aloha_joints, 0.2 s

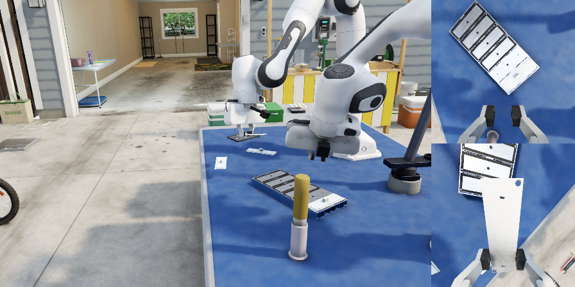R joints -4 6 23 139 23 33 -131, 531 -176 937, 0 27 -96, 76 63 17, 32. L joints -2 -20 40 161 58 35 -117, 363 129 949, 0 -36 -93, -97 24 -9, 22. Camera 710 1048 1322, -5 -94 -33, -100 6 -3
[-0.034, -0.351, 0.695, 2.817, 1.016, 0.617, -2.035, 0.27, -0.068, 0.108, 0.398, 2.418, 0.401, 0.573, -2.291, 0.40]

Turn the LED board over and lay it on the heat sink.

[-0.085, -0.417, 0.578, 2.760, 1.042, 0.791, -1.851, 0.27, -0.088, 0.119, 0.406, 2.396, 0.611, 0.601, -2.189, 0.33]
